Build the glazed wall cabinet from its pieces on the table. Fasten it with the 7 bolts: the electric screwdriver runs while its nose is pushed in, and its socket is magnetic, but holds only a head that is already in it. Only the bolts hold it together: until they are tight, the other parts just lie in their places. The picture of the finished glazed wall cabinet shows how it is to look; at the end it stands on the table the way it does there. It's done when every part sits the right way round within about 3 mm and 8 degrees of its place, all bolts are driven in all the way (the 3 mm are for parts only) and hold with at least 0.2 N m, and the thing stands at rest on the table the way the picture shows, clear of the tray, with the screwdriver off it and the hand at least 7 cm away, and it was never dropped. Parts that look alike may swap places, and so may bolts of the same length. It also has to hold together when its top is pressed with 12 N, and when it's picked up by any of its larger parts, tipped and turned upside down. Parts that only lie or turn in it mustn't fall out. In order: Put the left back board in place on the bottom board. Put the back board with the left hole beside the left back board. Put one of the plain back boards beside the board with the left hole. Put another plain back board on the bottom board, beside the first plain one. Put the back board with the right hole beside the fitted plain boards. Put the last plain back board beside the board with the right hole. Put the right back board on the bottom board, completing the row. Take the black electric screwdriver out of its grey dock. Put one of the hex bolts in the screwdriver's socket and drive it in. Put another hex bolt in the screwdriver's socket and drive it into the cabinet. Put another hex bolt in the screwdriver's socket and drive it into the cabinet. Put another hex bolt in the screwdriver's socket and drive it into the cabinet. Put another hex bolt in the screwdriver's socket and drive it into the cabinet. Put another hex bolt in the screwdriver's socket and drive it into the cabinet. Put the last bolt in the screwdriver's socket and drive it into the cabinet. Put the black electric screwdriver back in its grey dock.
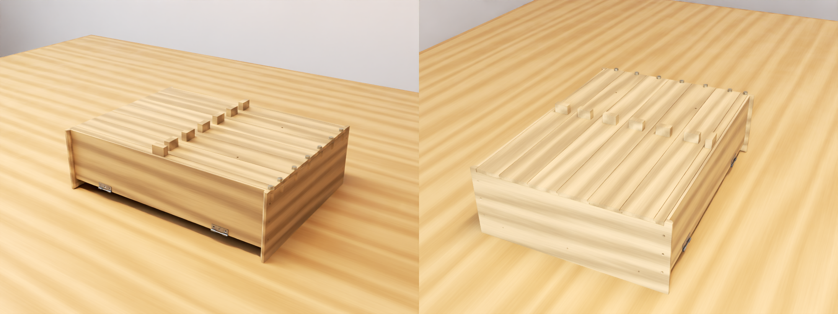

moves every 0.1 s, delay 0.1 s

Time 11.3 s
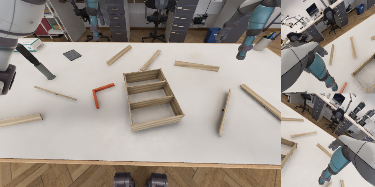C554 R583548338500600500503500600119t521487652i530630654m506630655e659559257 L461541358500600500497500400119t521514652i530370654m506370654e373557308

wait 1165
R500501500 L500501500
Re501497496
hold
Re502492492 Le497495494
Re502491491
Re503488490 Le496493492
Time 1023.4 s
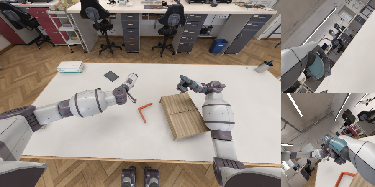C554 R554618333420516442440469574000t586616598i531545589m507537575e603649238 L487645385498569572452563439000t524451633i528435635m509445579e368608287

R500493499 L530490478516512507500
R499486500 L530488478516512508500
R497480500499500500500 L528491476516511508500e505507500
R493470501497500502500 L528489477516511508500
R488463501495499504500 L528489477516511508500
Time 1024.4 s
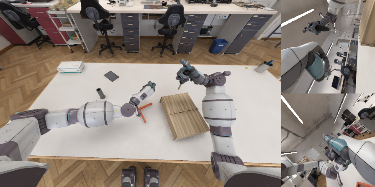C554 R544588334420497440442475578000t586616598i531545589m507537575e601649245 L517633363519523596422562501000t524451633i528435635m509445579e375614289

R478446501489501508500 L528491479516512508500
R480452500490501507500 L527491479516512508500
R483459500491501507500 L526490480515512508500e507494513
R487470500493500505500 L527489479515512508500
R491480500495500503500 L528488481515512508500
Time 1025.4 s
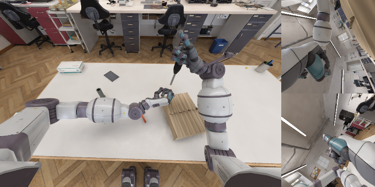C554 R532560334423472443446483582000t586616598i531545589m507537575e597649251 L544620345550486586419529551000t524451633i528435635m509445579e384608302

L505494504
L502497503
Lt501496498
hold
hold
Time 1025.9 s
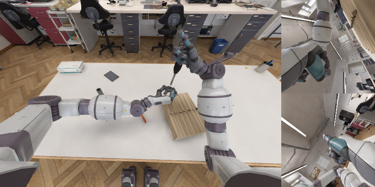C554 R532560334422472443446483582000t586616598i531545589m507537575e597649251 L546618346551485585420529553000t524451633i528435635m509445579e385608304

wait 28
L500498500502501500500
L500497500504502499500
L500495501505503498500
L500496501505503498500
L500496501
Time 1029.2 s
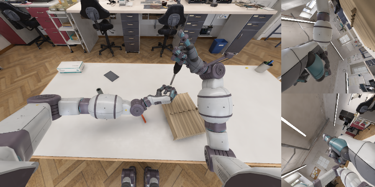C554 R532560334422472443446483582000t586616598i531545589m507537575e597649251 L547617346553480582422527557000t524451633i528435635m509445579e385605306

L500496501
hold
L501497501
L502498501
hold
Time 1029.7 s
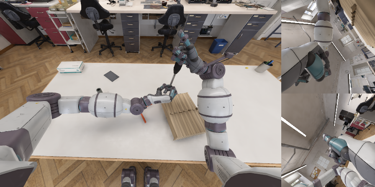C554 R532560334422472443446483582000t586616598i531545589m507537575e597649251 L547615347554478581423526558000t524451633i528435635m509445579e386605306

L502499500
L501499500499500501500
L500499500497500506500
L499498500494500511500e492493498
L499497499492500514500
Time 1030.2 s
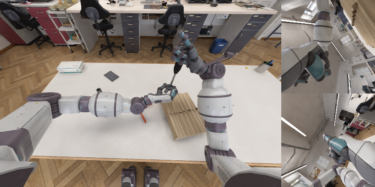C554 R532560334422472443446483582000t586616598i531545589m507537575e597648251 L547615347554482582422524557000t524451633i528435635m509445579e384604306

L499497498492500514500
L499498498492501514500
L499497499492501514500
L499498500493501511500
L499501500495500507500
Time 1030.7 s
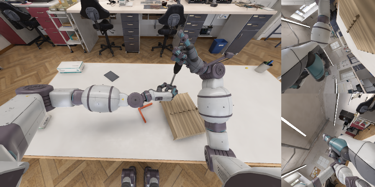C554 R532560335422472443446483582000t586616598i531545589m507537575e597648252 L547615347556506582418512555000t524451633i528435635m509445579e383587315

L499503499
L499503500498500502500
L499505500
L499506500
L500509499t502497498i500502499
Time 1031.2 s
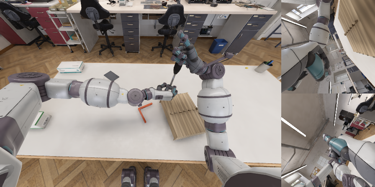C554 R532560335422472443446483582000t586616598i531545589m507537575e597649251 L547617346556512582417510555000t524450633i528435635m509445579e383584317

L500508500t500497498i500502499m500500501e501505499
L500506500t500496498i500503499
hold
Lt501496498m500500499
Lm500500499
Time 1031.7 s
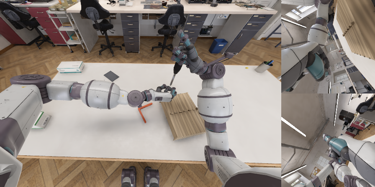C554 R532560334422472443446483582000t586616598i531545589m507537575e597649251 L546619346556512582417510555000t524450633i528437635m509445579e383585316

Li500502499m500500501
Lm500500502
Lm500500502
hold
Lm500500501
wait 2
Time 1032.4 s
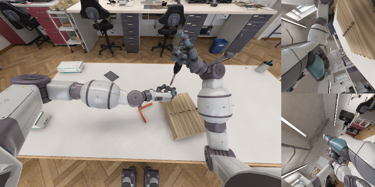C554 R532560334422472443446483582000t586616598i531545589m507537575e597649251 L546619346556512582417510555000t524450633i528437635m509445582e383585316

hold
hold
hold
hold
hold
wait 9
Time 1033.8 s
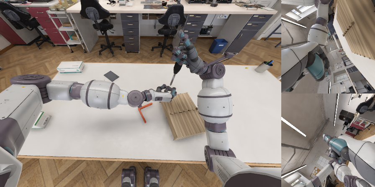C554 R532560334422472443446483582000t586616598i531545589m507537575e597649251 L546619346556512582417510555000t524450633i528437635m509445582e383585316

hold
hold
hold
hold
hold
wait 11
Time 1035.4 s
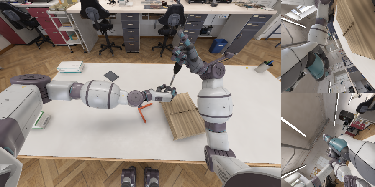C554 R532560334422472443446483582000t586616598i531545589m507537575e597649251 L546619346556512582417510555000t524450633i528437635m509445582e383585316

hold
hold
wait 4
L500500498t500497498
L497499494t501500499i500497500m500500503
L493499489t500506500i499492501m500503506
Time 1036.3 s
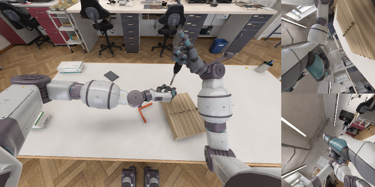C554 R532560334422472443446483582000t586616598i531545589m507537575e597649251 L546619345556512582417510555000t524450633i528436634m509445582e383585316

L489498484t500509501i498489501m500501509
R501500500 L487497484t500502501i500497501
R504504501501499499500 L488498495500498501500t500502500i500498500m500498505
R510509503 L489499509499494501500t500501500i500498500m500499503
R518516507500498499500 L487500523498490502500e499485506
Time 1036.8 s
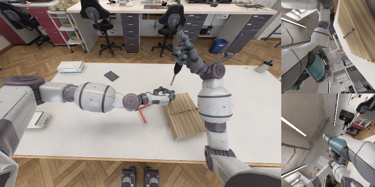C554 R534561335423472443445483582000t586616598i531545589m507537575e598649251 L540618342553513584415510552000t524456633i527427635m509445592e379583314

R527522511500496499500 L482500532497487503500
R533527513501495499500 L477499540497484504500t500501500
R537531515501495499500 L473500543496481504500e501479508
R538533515501494500500 L471501544495480504500
R540532515501494500500 L471502544495480504500e504481508
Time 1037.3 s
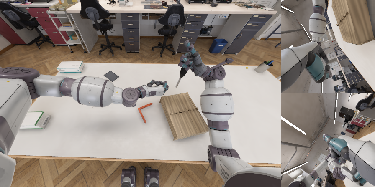C554 R550575341427472438440483578000t586616598i531545589m507537575e601647252 L528619362528521594404507527002t524458633i527425636m509445593e378574317

R540532515501494499500 L471504542495480504500
R541532514501494498500 L471505540496480504500
R540534513501494499500 L470507538496479505500e509491509
R537532512502494499500 L470508538495479505500
R531529510502495499500 L470508538495479504500
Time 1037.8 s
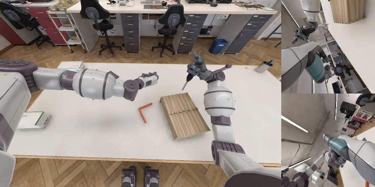C554 R570592347433471431433483572000t586616598i531545589m507537575e606642257 L512622383493529596400500493002t524458633i527425636m509445593e381569320

R524524508501496499500 L469510538495479504500e512497509
R515521505501497499500 L469511538496480504500
R509516503 L470512537495480504500e515498510
R504509501 L471514535494481503500
R500505500 L471514534493483502500
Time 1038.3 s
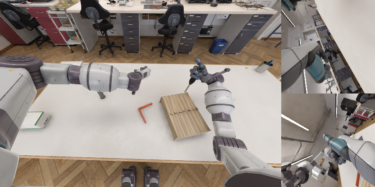C554 R578602350436472429430483570000t586616598i531545589m507537575e607640261 L495628401460535585409492460002t524458633i527425636m509445593e387568324

L469515532491486499500e503498502
R499500499 L468514530489490496500
L468513529486494492500
L467516527484497490500e482490492
L465516526484499488500
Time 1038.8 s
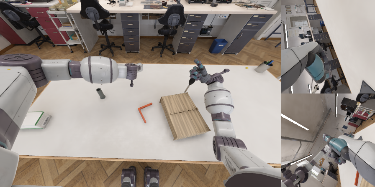C554 R578602349436472429430483570000t586616598i531545589m507537575e607640261 L479637416451554568415488448002t524458633i527425636m509445593e384566323

L464517524484500487500
L463518524483500486500e484486491
L464520524483500486500
L464521523483500487500
L465524520483499487500
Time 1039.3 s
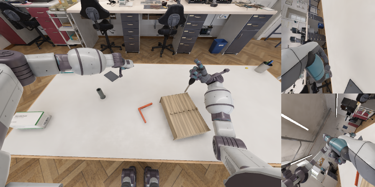C554 R578603350436472429430483570000t586616598i531545589m507537575e607640261 L462648427465580548413492451002t524458633i527425636m509445593e378560320

L467522520485499488500e501499502
L469521519486499489500e503514500
L469525517485499489500e506530498
L468524517484499487500
L466528515484499487500
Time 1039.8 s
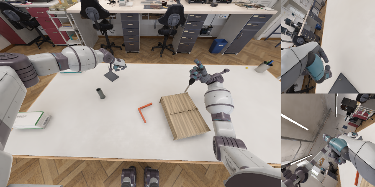C554 R578602350436472429430483570000t586616598i531545589m507537575e607640261 L447660436481595524413496450002t524458633i527425636m509445593e380567320

L466530514484500487500
L471530512486500489500
L476530509489500491500
L484527506492499495500
L489522503495499497500
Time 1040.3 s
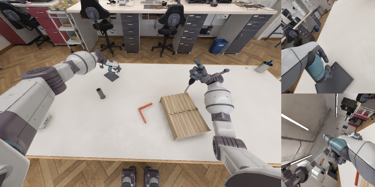C554 R578603349436472429430483569000t586616598i531545589m507537575e607640261 L434676440499600502413500451002t524458633i527425636m509445593e398584325

L495515502
L497511501
hold
L500501500
hold
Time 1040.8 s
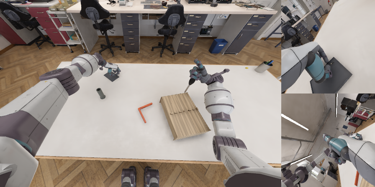C554 R578603350436472429430483569000t586616598i531545589m507537575e607640261 L433680440500600500413500450002t524458633i527425636m509445593e406587327

hold
hold
hold
hold
hold
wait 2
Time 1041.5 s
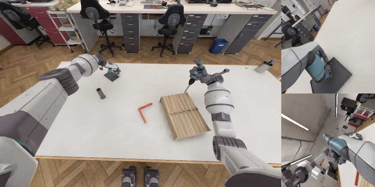C554 R578603350436472429430483570000t586616598i531545589m507537575e607640261 L433680440500600500413500450002t524458633i527425636m509445593e405587326

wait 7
L500500500
hold
hold
hold
hold
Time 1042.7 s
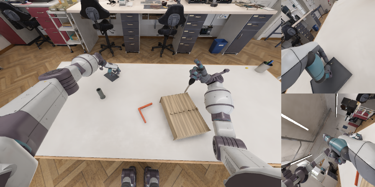C554 R578603350436472429430483570000t586616598i531545589m507537575e607640261 L433680440500600500413500450002t524458633i527425636m509445593e405587327

hold
hold
hold
hold
hold
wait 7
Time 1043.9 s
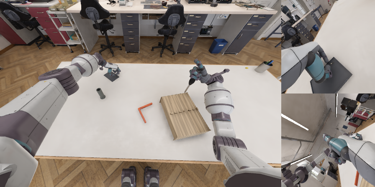C554 R578603350436472429430483570000t586616598i531545589m507537575e607640261 L433680440500600500413500450002t524458633i527425636m509445593e405587327

hold
hold
hold
hold
hold
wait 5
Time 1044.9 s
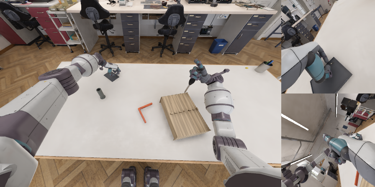C554 R578603350436472429430483570000t586616598i531545589m507537575e607640261 L433680440500600500413500450002t524458633i527425636m509445593e405587327

hold
R500501500
R500503500
R501504500
R501503500
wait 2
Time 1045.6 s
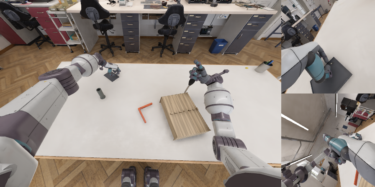C554 R579604350436472429430483570000t586616598i531545589m507537575e607640261 L433680440500600500413500450002t524458633i527425636m509445593e405587327

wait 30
R500500500
R500501500
R500502500
R500502500
R500502500
R500501500
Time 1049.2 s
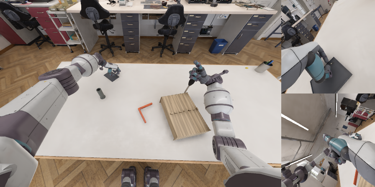C554 R579605350436472429430483570000t586616598i531545589m507537575e607640261 L433680440500600500413500450002t524458633i527425636m509445593e405587327

R500501499
hold
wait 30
R500501500
R500503500500500500500
R500504500
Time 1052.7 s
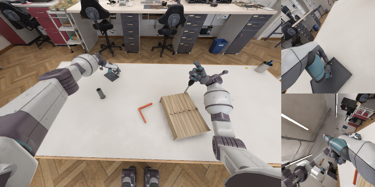C554 R579606350436472429430483569000t586616598i531545589m507537575e607640262 L433680441500600500413500450002t524458633i527425636m509445593e405587327

R500504500499500500500
R500503501
R500503501498500501500
hold
R500503500
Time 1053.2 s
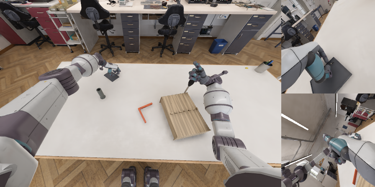C554 R579607350436472429430483570000t586616598i531545589m507537575e607640261 L433680440500600500413500450002t524458633i527425636m509445593e406587327

R500503500
hold
hold
R500503501
hold
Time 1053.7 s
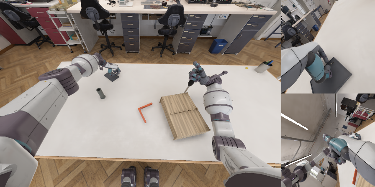C554 R579607350436473429430483569000t586616598i531545589m507537575e607640262 L433680441500600500413500450002t524458633i527425636m509445593e406587327

hold
R500504500
hold
hold
hold
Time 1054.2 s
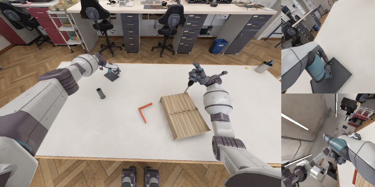C554 R579607350436473429430483569000t586616598i531545589m507537575e607640261 L433680441500600500413500450002t524458633i527425636m509445593e405587327

hold
hold
hold
R500504501
hold
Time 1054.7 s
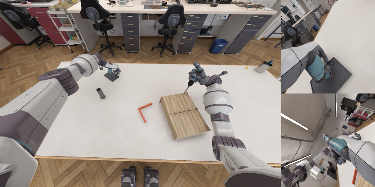C554 R579607350436473429430483569000t586616598i531545589m507537575e607640262 L433680441500600500413500450002t524458633i527425636m509445593e405587327

hold
hold
hold
hold
R501504500
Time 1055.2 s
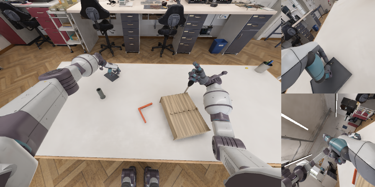C554 R579608350436473429430483569000t586616598i531545589m507537575e607640262 L433680441500600500413500450002t524458633i527425636m509445593e405587327

hold
hold
R500503501
hold
R500504501
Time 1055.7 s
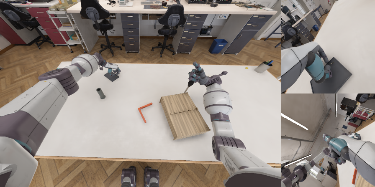C554 R579608350436473429430483569000t586616598i531545589m507537575e607640262 L433680441500600500413500450002t524458633i527425636m509445593e405587327

hold
hold
hold
hold
R500504500
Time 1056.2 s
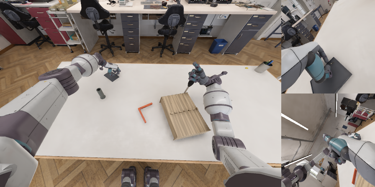C554 R579608350436473429430483569000t586616598i531545589m507537575e607640262 L433680441500600500413500450002t524458633i527425636m509445593e405587327

hold
hold
R501504501
hold
R500504501
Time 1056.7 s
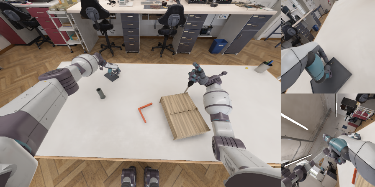C554 R579608350436473429430483569000t586616598i531545589m507537575e607640262 L433680441500600500413500450002t524458633i527425636m509445593e405587327

hold
Ri500501495
hold
hold
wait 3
Re477511504
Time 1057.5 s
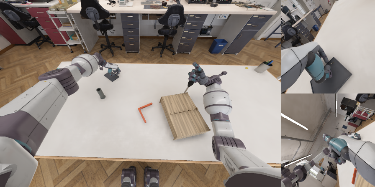C554 R579608350436473428430483569000t586616598i531545589m507537575e607640262 L433680441500600500413500450002t524458633i527425636m509445593e405587327

hold
R498503502
R498500505496499499500
R494498511494499496500
R487498520489500492500
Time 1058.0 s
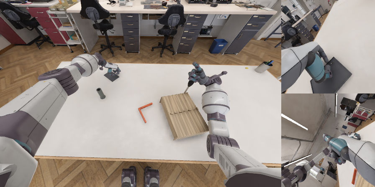C554 R578607351435473429430486570000t586616598i531545589m507537575e602642264 L433680440500600500413500450002t524458633i527425636m509445593e405587327

R480500527485500490500
R477503530483501489500
R477506530483501488500
R479509530484501487500
R481509526486501489500
